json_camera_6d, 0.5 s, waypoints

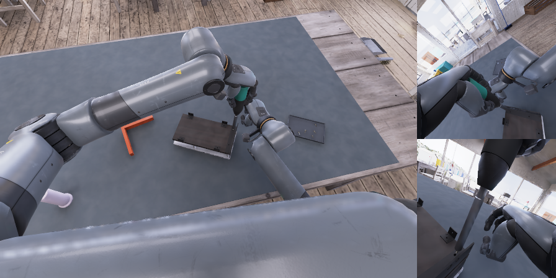R 128 -99 754, -30 5 95, -6 -100 4, 3, tips 17 33 107, 25 60 109, 6 44 75, -13 41 67. L 94 -113 578, 4 47 88, -92 35 -15, 24, tips 16 -26 123, 25 -65 125, 6 -68 124, -14 -60 121. Base. Camera 690, 0 -46 -89
{"right": {"position": [0.128, -0.099, 0.754], "rotation": [-0.951, 0.047, -0.306, -0.061, -0.997, 0.036], "gripper": 0.003, "thumb": [0.017, 0.033, 0.107], "index": [0.025, 0.060, 0.109], "middle": [0.006, 0.044, 0.075], "ring": [-0.013, 0.041, 0.067]}, "left": {"position": [0.094, -0.113, 0.578], "rotation": [0.380, 0.809, -0.447, -0.924, 0.352, -0.148], "gripper": 0.024, "thumb": [0.016, -0.026, 0.123], "index": [0.025, -0.065, 0.125], "middle": [0.006, -0.068, 0.124], "ring": [-0.014, -0.060, 0.121]}, "base": [0.000, 0.000, 0.000]}

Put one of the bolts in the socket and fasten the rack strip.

{"right": {"position": [0.128, -0.099, 0.753], "rotation": [-0.951, 0.048, -0.306, -0.062, -0.997, 0.036], "gripper": 0.002, "thumb": [0.017, 0.033, 0.107], "index": [0.025, 0.059, 0.109], "middle": [0.006, 0.044, 0.075], "ring": [-0.013, 0.041, 0.067]}, "left": {"position": [0.093, -0.112, 0.580], "rotation": [0.380, 0.810, -0.447, -0.924, 0.352, -0.148], "gripper": 0.009, "thumb": [0.022, -0.064, 0.107], "index": [0.023, -0.042, 0.116], "middle": [0.005, -0.052, 0.118], "ring": [-0.014, -0.061, 0.121]}, "base": [0.000, 0.000, 0.000]}
